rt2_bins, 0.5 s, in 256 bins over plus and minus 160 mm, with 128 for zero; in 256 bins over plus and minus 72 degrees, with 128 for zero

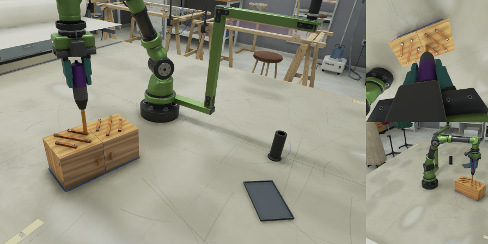R 419 23 1049, 1 2 -100, 90 -43 0, 37. Camera 879 607 1348, -75 -42 -51, -52 85 6

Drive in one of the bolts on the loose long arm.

0 132 133 147 128 128 128 182
